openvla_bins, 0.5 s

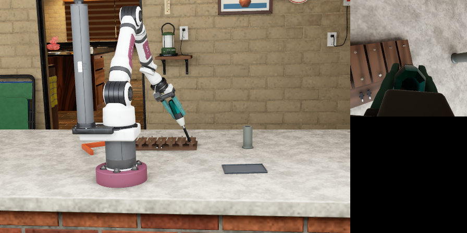R 14 -10 1952, 50 75 44, 85 -32 -42, 33. Camera 487, -2 -98 -18

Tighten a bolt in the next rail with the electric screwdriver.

130 113 125 130 131 146 0
